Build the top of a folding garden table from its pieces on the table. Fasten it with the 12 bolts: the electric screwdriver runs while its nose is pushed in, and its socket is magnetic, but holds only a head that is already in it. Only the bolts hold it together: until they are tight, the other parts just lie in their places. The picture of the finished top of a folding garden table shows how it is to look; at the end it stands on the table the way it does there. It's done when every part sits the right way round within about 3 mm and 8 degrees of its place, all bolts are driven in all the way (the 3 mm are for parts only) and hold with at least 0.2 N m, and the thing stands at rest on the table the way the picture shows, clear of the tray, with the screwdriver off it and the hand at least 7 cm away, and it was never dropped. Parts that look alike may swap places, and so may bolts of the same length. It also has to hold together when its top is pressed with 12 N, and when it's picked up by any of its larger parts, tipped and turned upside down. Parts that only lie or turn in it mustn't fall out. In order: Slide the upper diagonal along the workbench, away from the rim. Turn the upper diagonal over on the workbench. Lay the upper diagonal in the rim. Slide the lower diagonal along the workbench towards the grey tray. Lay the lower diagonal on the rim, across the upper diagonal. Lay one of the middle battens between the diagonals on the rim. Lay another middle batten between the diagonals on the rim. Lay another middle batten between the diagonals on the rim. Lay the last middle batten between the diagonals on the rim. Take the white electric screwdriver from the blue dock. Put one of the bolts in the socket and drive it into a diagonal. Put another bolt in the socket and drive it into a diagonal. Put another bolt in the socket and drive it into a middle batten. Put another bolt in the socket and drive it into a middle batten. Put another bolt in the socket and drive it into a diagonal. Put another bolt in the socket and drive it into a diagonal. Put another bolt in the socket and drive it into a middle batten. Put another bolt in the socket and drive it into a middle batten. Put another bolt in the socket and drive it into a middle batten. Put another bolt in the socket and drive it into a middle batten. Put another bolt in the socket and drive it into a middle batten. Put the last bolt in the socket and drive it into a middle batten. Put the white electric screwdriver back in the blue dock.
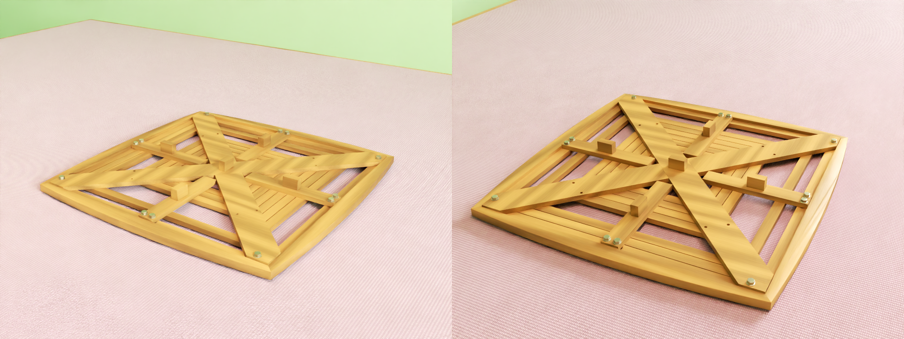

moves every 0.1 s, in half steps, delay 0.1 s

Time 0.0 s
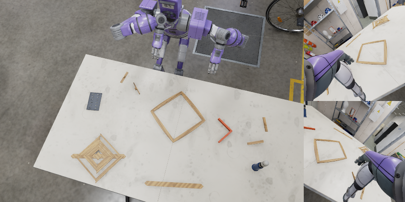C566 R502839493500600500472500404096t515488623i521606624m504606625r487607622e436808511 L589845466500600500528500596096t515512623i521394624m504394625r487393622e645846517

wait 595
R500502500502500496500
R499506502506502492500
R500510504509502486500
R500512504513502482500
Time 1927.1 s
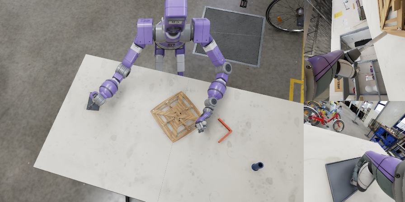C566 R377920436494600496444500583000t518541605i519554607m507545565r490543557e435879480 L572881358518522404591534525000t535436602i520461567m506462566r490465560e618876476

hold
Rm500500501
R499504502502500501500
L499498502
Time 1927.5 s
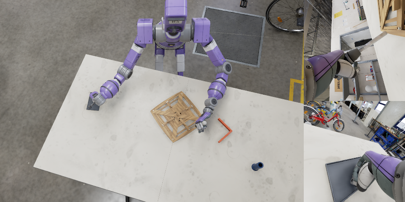C566 R377920436495600496444500583000t518541605i519554607m507545565r490542558e438879477 L573881358518522404591534525000t535436602i520461567m506462566r490465560e618876477

hold
hold
Li500492490
hold
hold
hold
hold
Li501492491
hold
hold
hold
hold
hold
Lr499492494
hold
hold
hold
Li501492491
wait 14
Rt500502499i500498499
Rt500501500i500499500
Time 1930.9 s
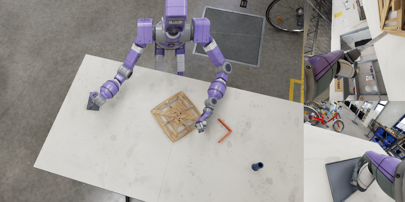C566 R377920436494600497444500583000t518541605i519553607m507545565r490542558e438879477 L572881358518522404591534525000t535436602i520462566m506462566r490465560e618876477

Rt500499500i500501500
Rt500498500i500502500 Lr500492494
Ri500503500
Rt500498500
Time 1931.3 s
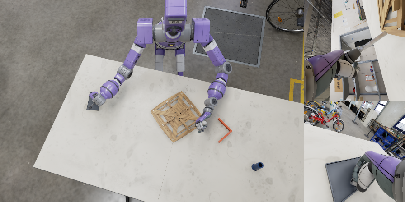C566 R377920436495600497444500583000t518539605i519554606m507545566r490542558e438879477 L572881358518522404591534525000t535436602i520462567m506462566r491465560e618876477

R498500499
R497490496500498500500i499502501
R495480491500494500500
R490478475499484502500m500499502r500499502
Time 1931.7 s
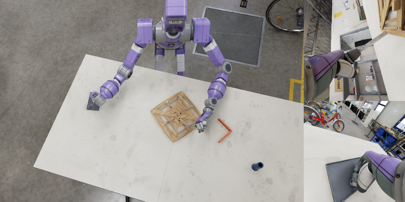C566 R376918435495600497443500582000t517538605i519557607m507545566r490542558e438879477 L572881358518522404591534525000t535436602i520462567m506462566r491465560e618876477

R486486460499472502500t500499501i500501501m500500502r500499505
R483490448499466502500r500499505
R481490442497462501500t500499501m500500502r500499505
R479488441497460501500m499500506 Lr499493494
